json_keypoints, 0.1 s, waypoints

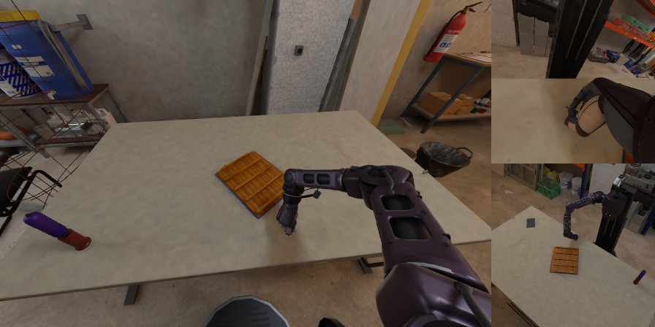R 376 -206 21, -20 -24 -95, -76 65 0, 0, tips 15 34 90, 16 45 91, 6 37 56, -8 35 50, -18 34 45. Base. Head -5 45. Camera 132 -10 642, 70 -6 -71, -9 -100 0
{"arm": {"points": [399.8, -177.0, 135.4, 383.4, -212.1, 21.4, 368.2, -199.1, 21.4], "thumb": [15.1, 33.7, 89.8], "index": [15.8, 44.9, 91.1], "middle": [5.7, 37.4, 55.6], "ring": [-8.3, 34.6, 50.0], "little": [-17.7, 33.5, 45.5]}, "base": [0.0, 0.0, 0.000], "head": [-0.091, 0.794]}

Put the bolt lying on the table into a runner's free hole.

{"arm": {"points": [399.5, -177.9, 141.4, 383.3, -212.4, 27.2, 368.0, -199.4, 27.2], "thumb": [15.3, 34.6, 88.7], "index": [16.0, 44.4, 89.3], "middle": [5.7, 37.5, 54.8], "ring": [-8.3, 34.7, 50.0], "little": [-17.4, 33.5, 45.6]}, "base": [0.1, 0.6, -0.001], "head": [-0.103, 0.792]}
